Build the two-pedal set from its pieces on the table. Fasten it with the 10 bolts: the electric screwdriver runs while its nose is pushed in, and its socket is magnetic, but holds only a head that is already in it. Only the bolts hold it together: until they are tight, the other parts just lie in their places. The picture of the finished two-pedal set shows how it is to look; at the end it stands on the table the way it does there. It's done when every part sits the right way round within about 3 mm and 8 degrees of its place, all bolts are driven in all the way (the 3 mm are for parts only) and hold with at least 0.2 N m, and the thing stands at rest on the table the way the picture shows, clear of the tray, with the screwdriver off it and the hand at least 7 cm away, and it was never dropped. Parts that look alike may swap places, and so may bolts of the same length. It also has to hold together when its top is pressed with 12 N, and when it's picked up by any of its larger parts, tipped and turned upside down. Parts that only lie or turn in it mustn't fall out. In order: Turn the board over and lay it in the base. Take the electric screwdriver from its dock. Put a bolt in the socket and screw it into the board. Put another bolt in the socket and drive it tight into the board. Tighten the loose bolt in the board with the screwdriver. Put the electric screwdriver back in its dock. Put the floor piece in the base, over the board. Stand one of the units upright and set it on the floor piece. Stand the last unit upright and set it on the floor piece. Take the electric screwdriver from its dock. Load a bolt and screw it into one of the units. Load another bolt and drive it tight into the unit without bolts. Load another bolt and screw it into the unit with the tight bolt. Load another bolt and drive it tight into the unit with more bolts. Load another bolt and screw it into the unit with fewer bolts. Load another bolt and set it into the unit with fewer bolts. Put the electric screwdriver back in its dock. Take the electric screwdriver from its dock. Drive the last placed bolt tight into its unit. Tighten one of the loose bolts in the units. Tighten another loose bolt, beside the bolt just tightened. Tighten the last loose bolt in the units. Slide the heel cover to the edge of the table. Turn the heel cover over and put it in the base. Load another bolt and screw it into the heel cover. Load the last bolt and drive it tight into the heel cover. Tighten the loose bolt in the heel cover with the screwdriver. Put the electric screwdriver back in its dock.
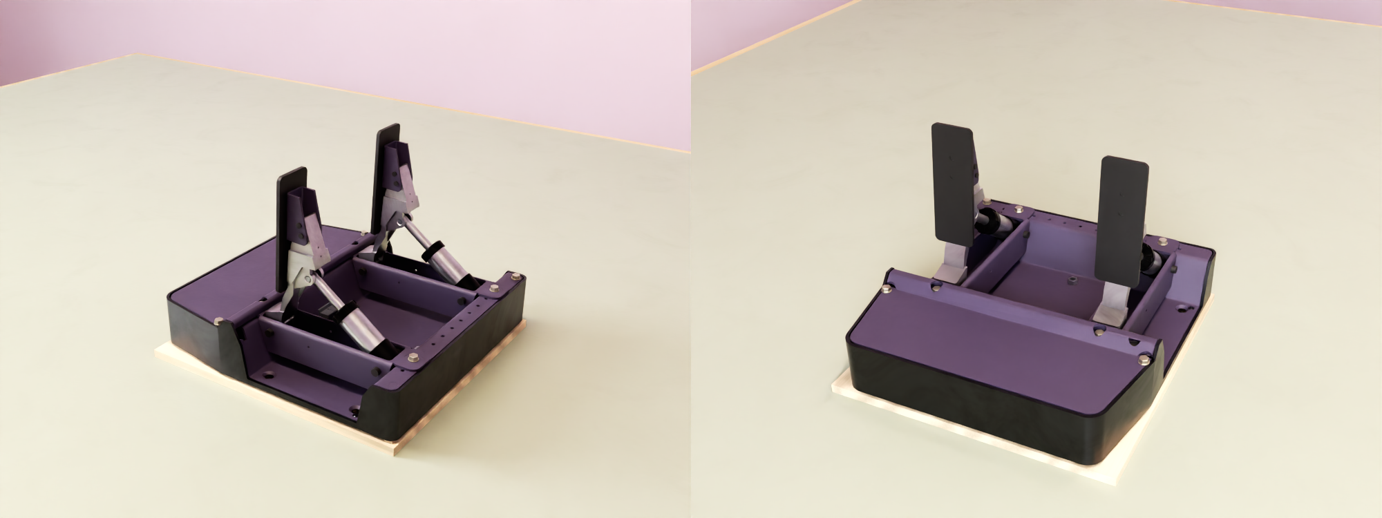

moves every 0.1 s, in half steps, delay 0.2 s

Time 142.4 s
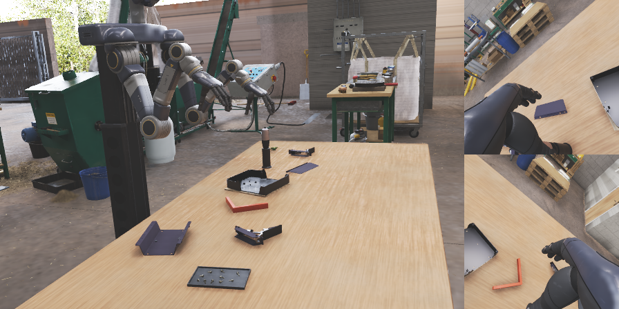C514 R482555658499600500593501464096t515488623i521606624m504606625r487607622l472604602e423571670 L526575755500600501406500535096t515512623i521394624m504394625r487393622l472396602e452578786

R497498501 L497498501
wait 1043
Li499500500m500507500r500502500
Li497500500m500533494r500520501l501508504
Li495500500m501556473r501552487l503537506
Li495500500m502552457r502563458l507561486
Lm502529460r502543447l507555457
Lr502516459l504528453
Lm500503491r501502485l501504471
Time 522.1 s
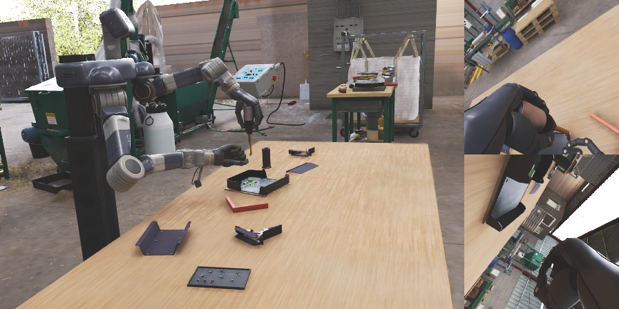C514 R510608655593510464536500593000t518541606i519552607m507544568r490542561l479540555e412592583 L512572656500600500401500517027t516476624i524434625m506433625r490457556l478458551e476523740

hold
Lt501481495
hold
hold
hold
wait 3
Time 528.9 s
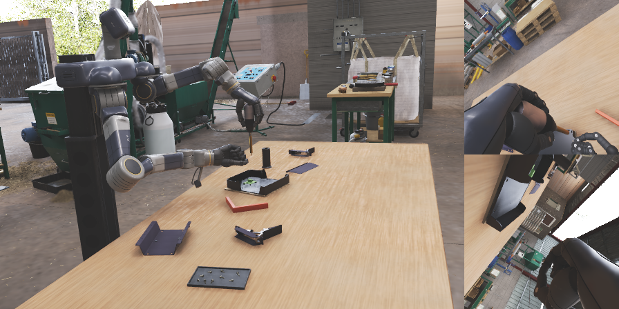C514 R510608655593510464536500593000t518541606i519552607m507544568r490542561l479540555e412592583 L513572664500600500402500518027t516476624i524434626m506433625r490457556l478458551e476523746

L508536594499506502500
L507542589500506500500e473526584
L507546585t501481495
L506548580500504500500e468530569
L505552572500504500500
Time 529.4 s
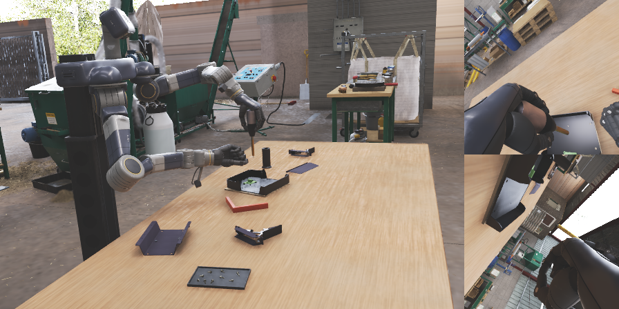C514 R510608655593510464536500593000t518541606i519552607m507544568r490542561l479540555e412592583 L516583691500600500403500524027t515476624i524434626m506433625r490457556l478458551e469530774

R498498499 L504556563500504500500
L501554547500504500500e477530535
L500550532
L500546517
L499546508t502481495
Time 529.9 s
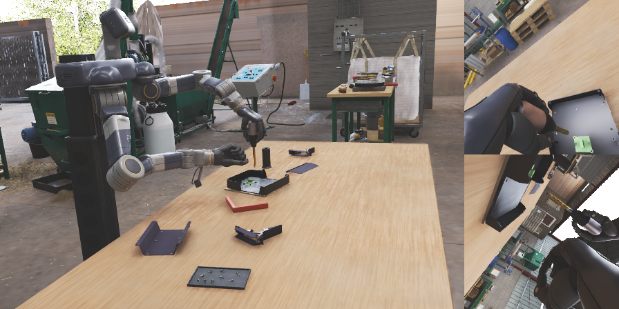C514 R510607655593510464536500593000t518541606i519552607m507544568r490542561l479540555e412592583 L517598706500600499404500527027t515476624i524434626m506433625r490457556l478458551e461538787

L497538501e503520497
L497528501
L498512499
L496502499
hold
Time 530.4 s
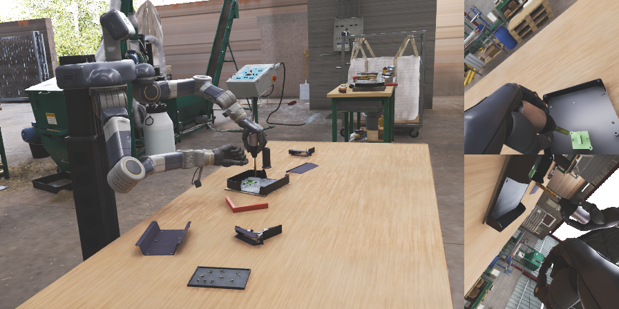C514 R510608655593510464536500593000t518541606i519552607m507544568r490542561l479540555e412593583 L517608707500600499404500527027t515476624i524434626m506433625r490457556l478458551e461543787

hold
hold
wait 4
R499500502501502503500i500499500
R502504511509504511500t500499500i500501500m500500502r500499501l500500501
R505508521517506523500t500495501i499505501r500500502l500500503
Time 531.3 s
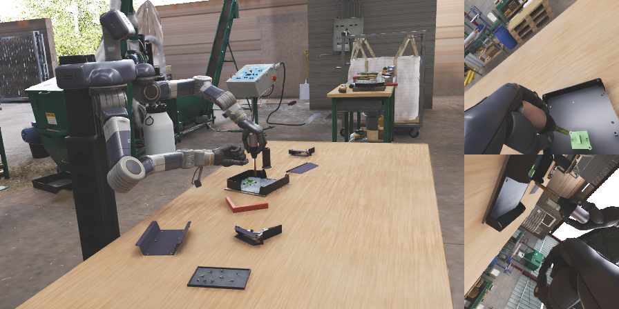C514 R510608655593510464536500593000t518541606i519552607m507544568r490542561l479540555e412593583 L517608707500600499404500527027t515476624i524434626m506433625r490457556l478458551e461544787

R510514531524510534500t500493501i499508501r500500502
R514520539527512543500m499500502r500500502l500500503 Lm500508497
R518524546532514549500m499500502r500500502
R519524549535514552500m500500502r500500502e575482541
R518526546536514550500m500500502r500500502l500499501
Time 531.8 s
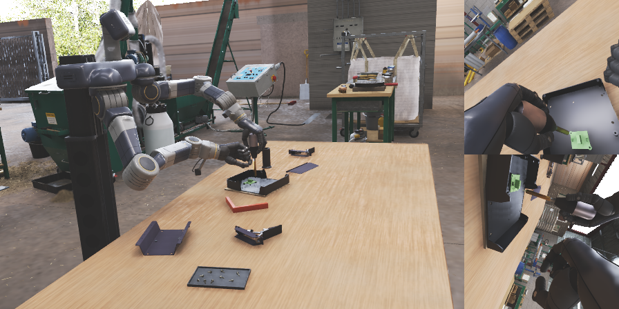C514 R513613663581543461545494589001t518535607i518559608m506544570r490541563l479540558e423593588 L517608707500600500404500527027t515476624i524434626m506433625r490457556l478458551e461544787

R518526544536514550500m500500502r500499501
R519528543536514550500m500500502r500499501
R519526543536514550500m500500502
R519528543536514550500
R522528541534514548500
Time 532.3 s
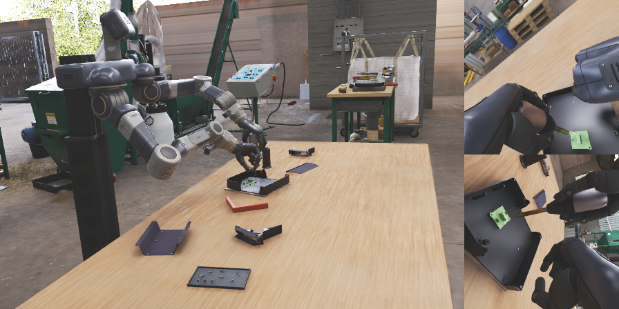C514 R518623677540589476562493578002t518534607i518560608m506544574r490540566l478539560e442588602 L517608707500600499404500527027t515476624i524434626m506433625r490457556l478458551e461544787

R521528537530512542500e536482538
R517526529526510536500
R508532520519508526500 L498496499
R502540511511504512500
R501548504505502504500
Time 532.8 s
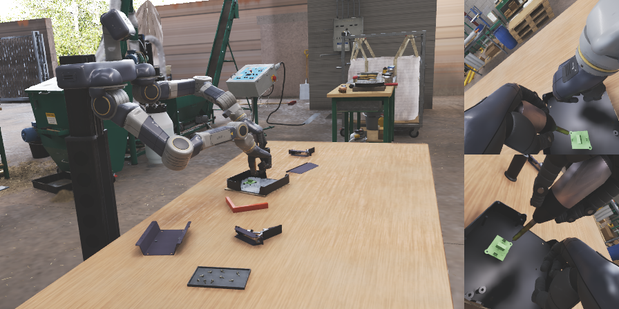C514 R522632687502600497572500570002t518534607i518560608m506544574r490540566l478539560e450584612 L517608707500600499404500527027t515476624i524434626m506433625r490457556l478458551e461544787

R500546500
R498538499
R496522499
R496510499500500500500
hold
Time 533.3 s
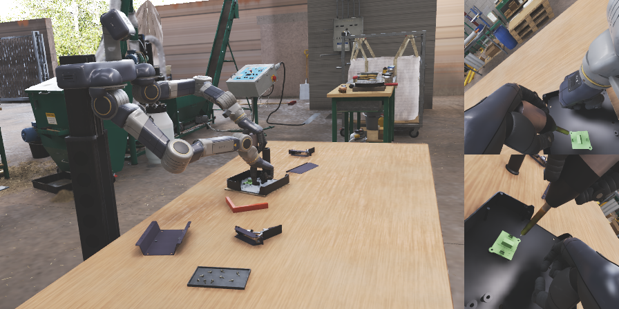C514 R522643688500600499572501569002t518534607i518560608m506544574r490540566l478539560e448588614 L517608707500600499404500527027t515476624i524434626m506433625r490457556l478458551e461544787

hold
hold
hold
hold
hold
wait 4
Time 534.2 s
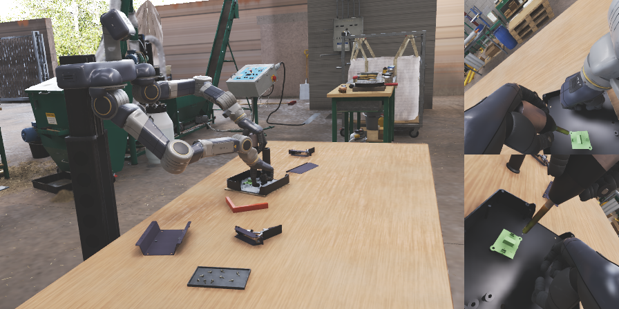C514 R522643688500600499572501569002t518534607i518560608m506544574r490540566l478539560e448588615 L517608707500600499404500527027t515476624i524434626m506433625r490457556l478458551e461544787

hold
hold
hold
hold
hold
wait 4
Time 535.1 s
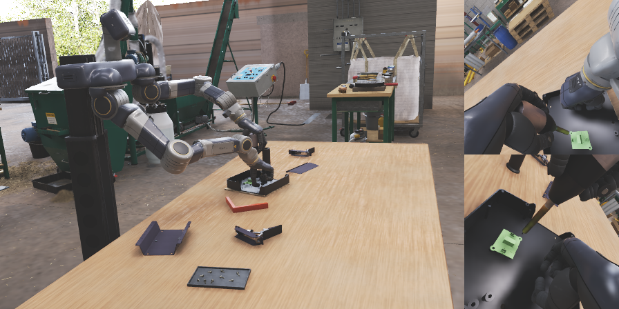C514 R522643688500600499572501569002t518534607i518560608m506544574r490540566l478539560e448588615 L517608707500600499404500527027t515476624i524434626m506433625r490457556l478458551e461544787

hold
hold
hold
hold
hold
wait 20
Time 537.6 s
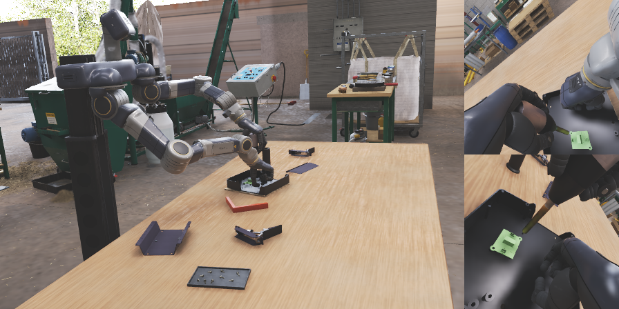C514 R522643688500600499572501569002t518534607i518560608m506544574r490540566l478539560e448588615 L517608707500600499404500527027t515476624i524434626m506433625r490457556l478458551e461544787

hold
hold
hold
hold
hold
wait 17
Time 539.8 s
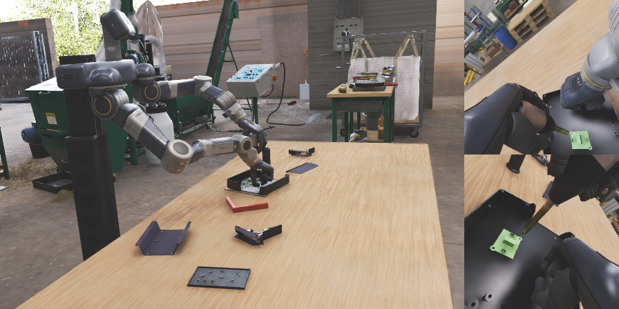C514 R522643688500600499572501569002t518534607i518560608m506544574r490540566l478539560e448588615 L517608707500600499404500527027t515476624i524434626m506433625r490457556l478458551e461544787

hold
hold
hold
hold
hold
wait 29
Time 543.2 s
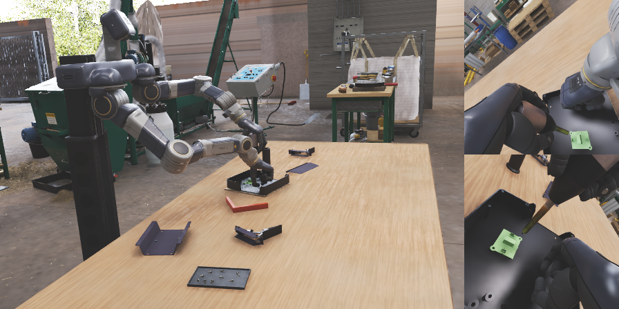C514 R522643688500600499572501569002t518534607i518560608m506544574r490540566l478539560e448588615 L517608707500600499404500527027t515476624i524434626m506433625r490457556l478458551e461544787

hold
hold
hold
hold
hold
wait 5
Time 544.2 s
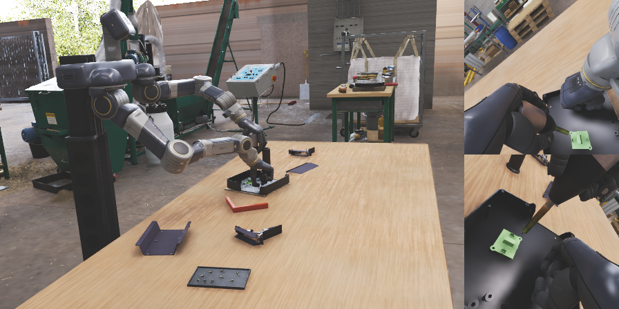C514 R522643688500600499572501569002t518534607i518560608m506544574r490540566l478539560e448588615 L517608707500600499404500527027t515476624i524434626m506433625r490457556l478458551e461544787

hold
hold
hold
hold
hold
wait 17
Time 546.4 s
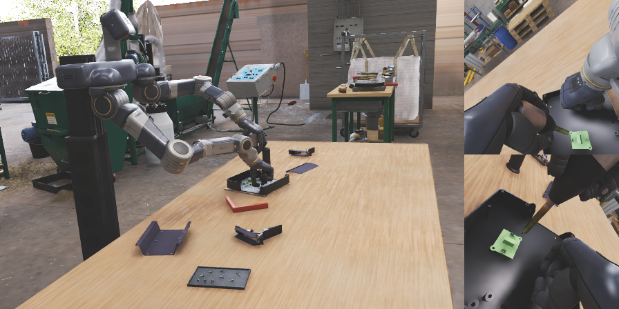C514 R522643688500600499572501569002t518534607i518560608m506544574r490540566l478539560e448588615 L517608707500600499404500527027t515476624i524434626m506433625r490457556l478458551e461544787

hold
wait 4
Lt502481494
hold
hold
Lm500507498
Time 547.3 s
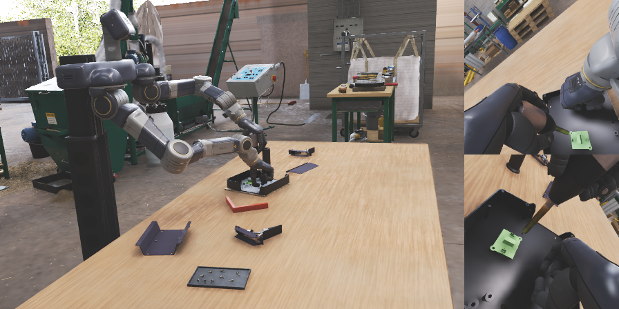C514 R522643688500600499572501569002t518534607i518560608m506544574r490540566l478539560e448588615 L517608707500600499404500527027t515475624i524434626m506433625r490457556l478458551e461544787

Lt502481495
hold
hold
hold
hold
Lm500508497
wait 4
L496498499
L497504497
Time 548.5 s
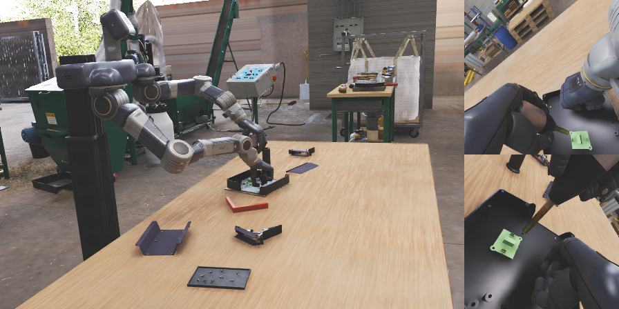C514 R522643688500600499572501569002t518534607i518560608m506544574r490540566l478539560e448588615 L517608707500600499404500527027t516476624i524434626m506433625r490457556l478458551e461544787

L498508495
L499508496
L499506497
L496504499
L496502499
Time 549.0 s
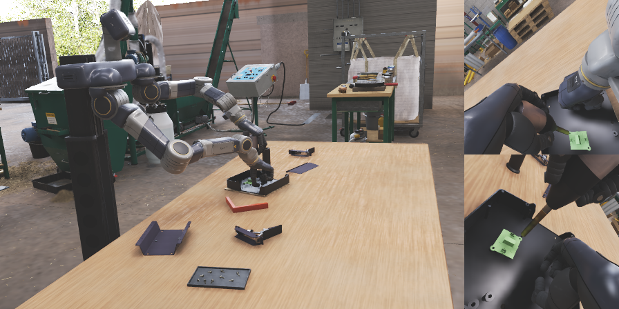C514 R522643688500600499572501569002t518534607i518560608m506544574r490540566l478539560e448588615 L517610707500600499404500527027t516476624i524434626m506433625r490457556l478458551e461545786

L496502499
L498502499t501481494
L498500499
L498500499
Lt501481495
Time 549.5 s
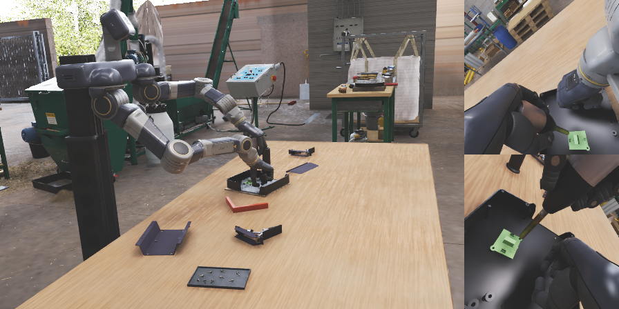C514 R522643688500600499572501569002t518534607i518560608m506544574r490540566l478539560e448588615 L517612707500600499404500527027t516476624i524434626m506433625r490457556l478458551e461546786

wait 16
L499500502
hold
L500498500
L500498500
L502498501
Lt500481495
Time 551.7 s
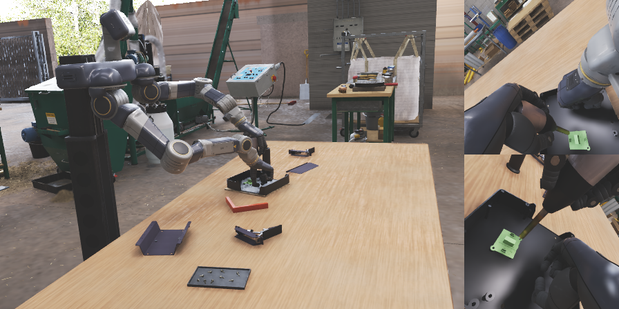C514 R522643688500600499572501569002t518534607i518560608m506544574r490540566l478539560e448588615 L517612707499600499404500527027t516476624i524434626m506433625r490457556l478458551e461546786

L501498498
hold
hold
Lt501481495
L494496498
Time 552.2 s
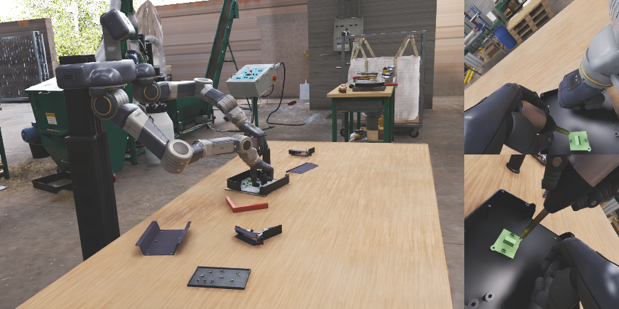C514 R522643688500600499572501569002t518534607i518560608m506544574r490540566l478539560e448588615 L518612707499600499404499527027t515476624i524434626m506433625r490457556l478458551e461547786

Li498509497
L494498498
L496498499
hold
hold
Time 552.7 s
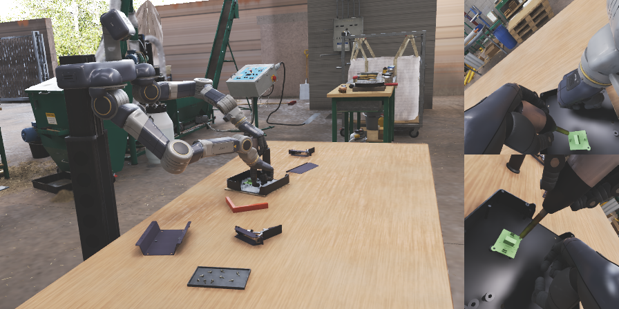C514 R522643688500600499572501569002t518534607i518560608m506544574r490540566l478539560e448588615 L518612707500600499404500527027t515476624i524434625m506433625r490457556l478458551e461547786

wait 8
Lt502481495
hold
hold
hold
hold
hold
hold
hold
L496500499
hold
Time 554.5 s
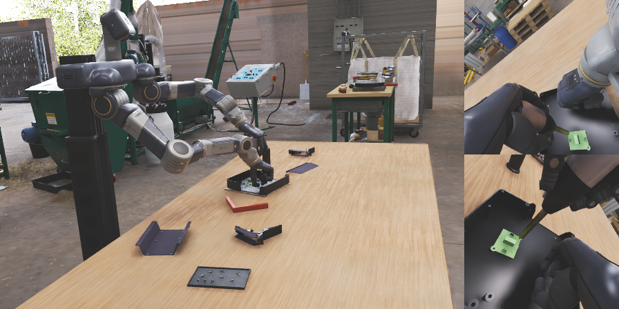C514 R522643688500600499572501569002t518534607i518560608m506544574r490540566l478539560e448588615 L518612707500600499404500527027t515476624i524434625m506433625r490457556l478458551e461547786

L496500501
hold
L496498499
L494498498
hold
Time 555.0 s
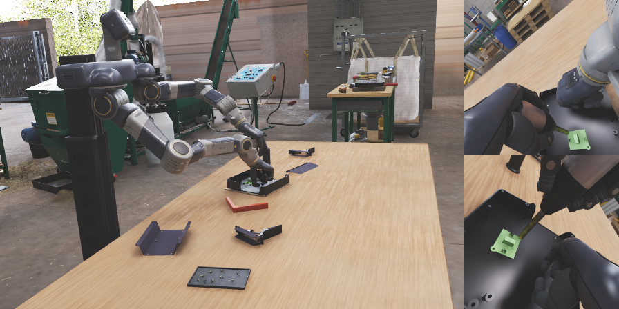C514 R522643688500600499572501569002t518534607i518560608m506544574r490540566l478539560e448588615 L517613707500600499404500527027t515476624i524434625m506433625r490457556l478458551e461547787

L496500499
L498500499
L500500500
hold
hold
hold
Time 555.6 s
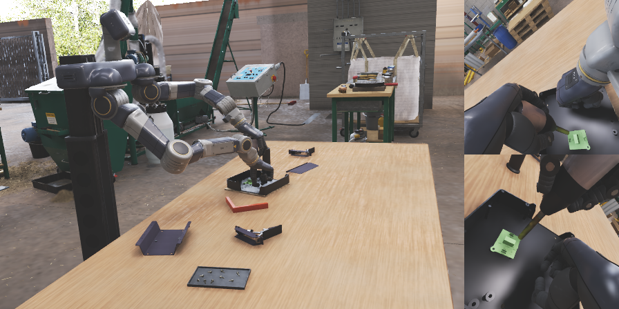C514 R522643688500600499572501569002t518534607i518560608m506544574r490540566l478539560e448588615 L517613707500600499404500527027t515475624i524434625m506433625r490457556l478458551e461548787

Lt501481495
hold
hold
hold
hold
hold
Li499509498
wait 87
L498504499
L498506499
L498506499
L498506499
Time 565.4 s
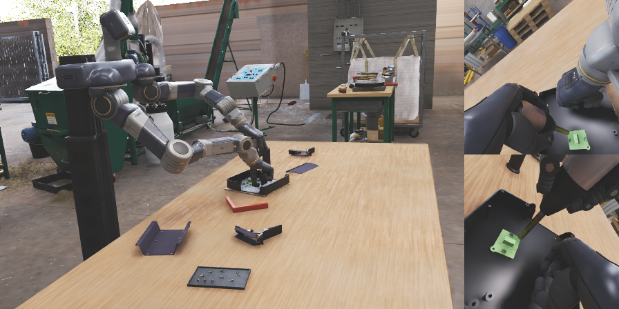C514 R522643688500600499572500569002t518534607i518560608m506544574r490540566l478539560e448588615 L517613707500600499404500527027t515475624i524434626m506433625r490457556l478458551e461548786

L498506499
L498506499
hold
L496506499
hold
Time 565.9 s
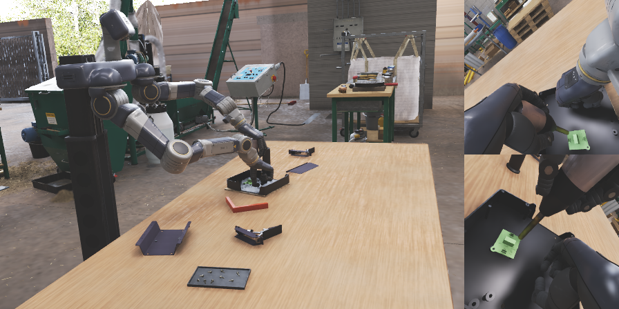C514 R522643688500600499572500569002t518534607i518560608m506544574r490540566l478539560e448588615 L517614707500600499404500527027t515475624i524434626m506433625r490457556l478458551e461548786

L497506501
hold
hold
hold
hold
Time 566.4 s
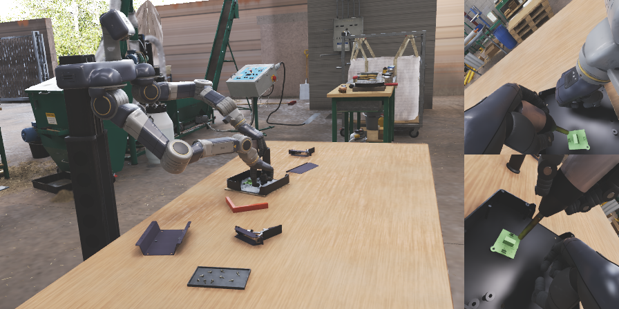C514 R522643688500600499572501569002t518534607i518560608m506544574r490540566l478539560e448588615 L517614707500600499404500527027t515475624i524434626m506433625r490457556l478458551e461548786

Lt502481495
L498502499
L498498499
L498498499e503492497
L498498499
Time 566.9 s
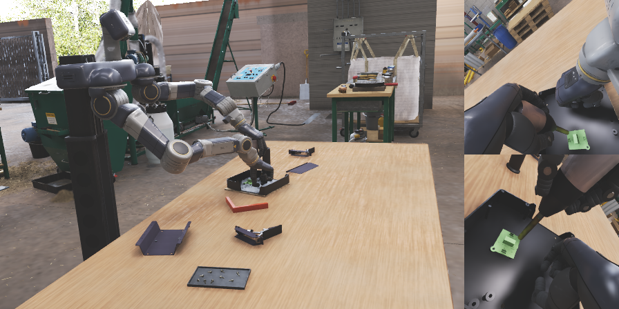C514 R522643688500600499572501569002t518534607i518560608m506544574r490540566l478539560e448588615 L517614707500600499404500527027t515475624i524434626m506433625r490457556l478458551e461548786

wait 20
Lt501483495m500507498
Lt500492498i499504499m500503499
L498500499503500499500t500501500i500499500m500499500
Lt500502500i500498500m500498500
L497500501t500502500i500497500m500498500
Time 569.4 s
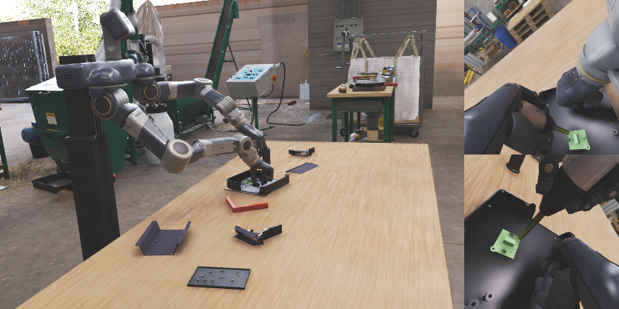C514 R522643688500600499572501569002t518534607i518560608m506544574r490540566l478539560e448588615 L517614707500600500404500527028t515476624i524434626m506433625r490457556l478458551e461547786

Lt500499500i499502499r500502505l500502504
Lt500491499i499507499m500504499r500502509l501502508
Lt501483497i498510498m500508498r500501506l501501505
Lt501479495i498512497m500510497r500499500l501499499
Lm500508497r500500497l501500498
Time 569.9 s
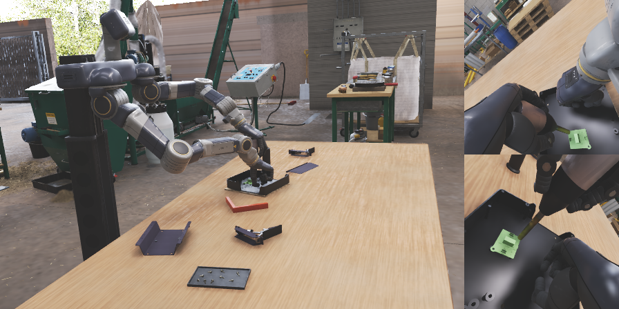C514 R522643688500600499572501569002t518534607i518560608m506544574r490540566l478539560e448588615 L517614707500600500404500527029t515477624i524433626m506432625r490459562l479461556e461547786

R498502499 Li499512496m500508497r500500497l500500498
R498506499 Li499512497r500499497l500500498
R496512499 Lr500499497
R496514499 Ll500499498
R498510499 L498498499r500499498l500499498
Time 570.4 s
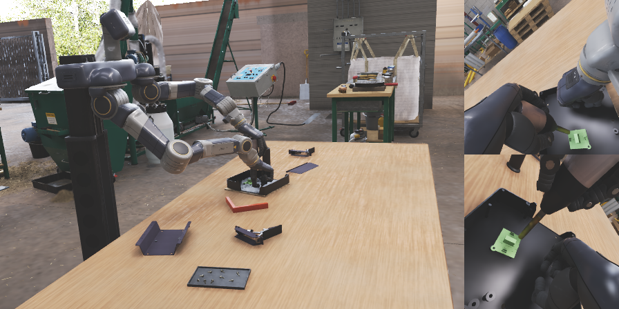C514 R522645688500600499572501569002t518534607i518560608m506544574r490540566l478539560e448589615 L517614707500600500404500527027t515476624i525434626m507433625r490458558l479460553e461547786

L498496499t502480495r500499498
L498486499
R496502499 L498470499l500499499
R497478497 L498458499
R497444497e513480487 L496454499
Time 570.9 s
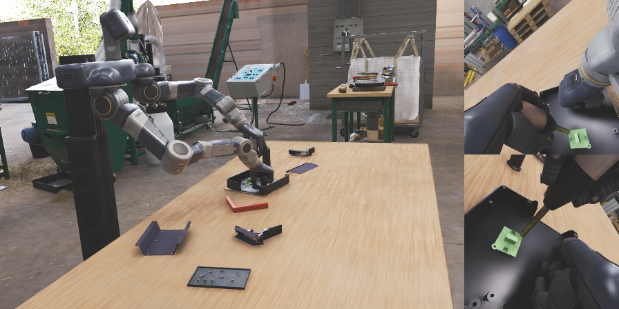C514 R522646688500600500572500569002t518534606i518559607m506544574r490540566l478539560e448589615 L517611707500600500404500527027t515476624i525434626m507433625r490457556l478458551e461546787

R498430499 L497466497
R498442499 L499484497t503480494
R498466499 L498494499
R498486499
hold
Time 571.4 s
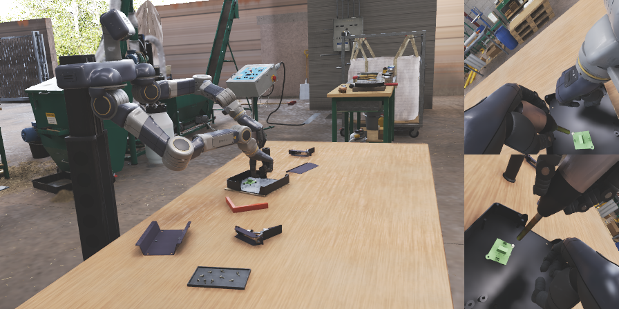C514 R522633688500600499572500569002t518534607i518560608m506544574r490540566l478539560e450585613 L517605707500600500404500527027t516475624i525434626m507433625r490457556l478458551e461542787

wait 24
Li497512496
Lm499508498
hold
hold
hold
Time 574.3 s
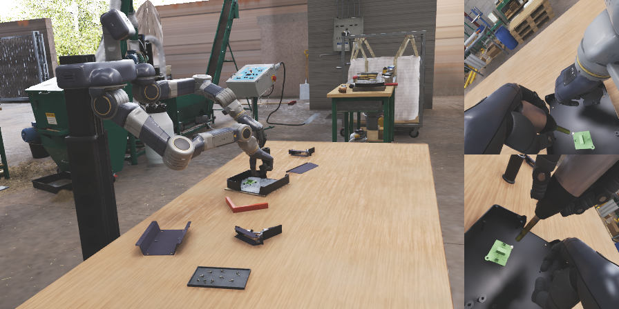C514 R522632688500600499572501569002t518534607i518560608m506544574r490540566l478539560e450585613 L517605707500600500404500527027t516476624i524434626m506433625r490457556l478458551e461542787

hold
hold
hold
Lt501480494
hold
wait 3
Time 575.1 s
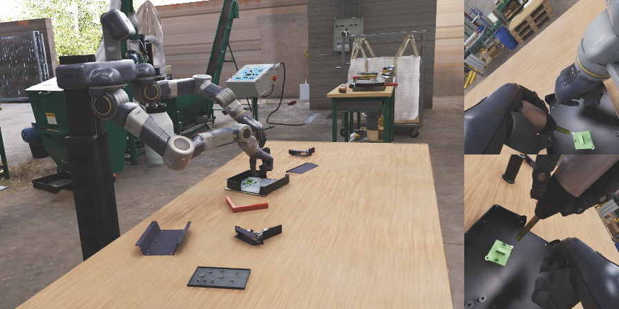C514 R522632688500600499572501569002t518534607i518560608m506544574r490540566l478539560e450585613 L517605707500600500404500527027t516476624i523434626m506434625r490457556l478458551e461542787

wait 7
Lt501480494
hold
hold
Li499512497
hold
Lt501480495
hold
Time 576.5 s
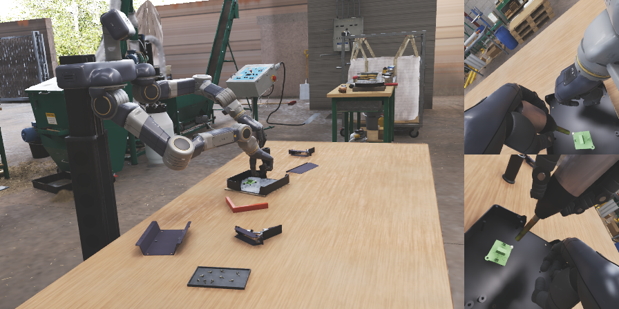C514 R522632688500600499572501569002t518534607i518560608m506544574r490540566l478539560e450585613 L517605707500600500404500527027t515476624i524434626m506434625r490457556l478458551e461542787

hold
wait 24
Li498512496
R496498494500502500500
R493500477501510498500
R488502454503520499500
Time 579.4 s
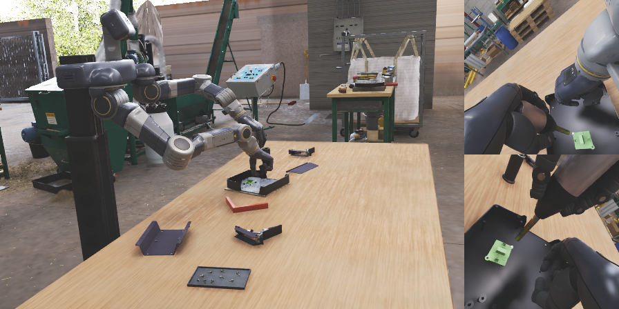C514 R522632688500600499572501569002t518534607i518560608m506544574r490540566l478539560e450585613 L517605707500600500404500527027t515476624i524434626m506434625r490457556l478458551e461542787

R481502426503532499500e457524453
R476502405503540497500t500500499i500499499
R473502395503542497500i500499500
R473502395503542499500
R474502398503544499500e434530471
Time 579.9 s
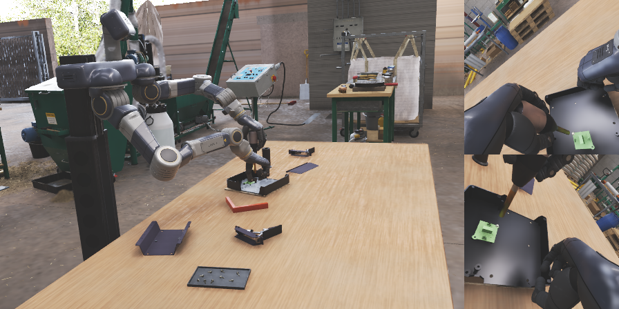C514 R518633670502600502588497547002t518534606i518560608m506544574r490540566l479539560e440591603 L517605707500600500404500527027t515476624i524434626m506434625r490457556l478458551e461542787

R475500400503544499500t500500501
R474502402503544499500
R475504400503544499500
R473504400503544499500e441524501
R474504398503542499500
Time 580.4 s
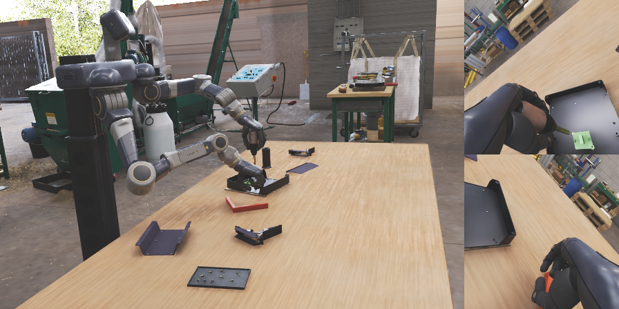C514 R512634640505600504600494504002t518534607i518559608m506544574r490540566l479539560e417602596 L517605707500600500404500527027t515476624i524434626m506434625r490457556l478458551e461543787

R473504400503542499500 Lt502479494
R473504400503544499500e454518512
R473504400503544499500
R475502400503544499500
R475504400503542497500e477506507
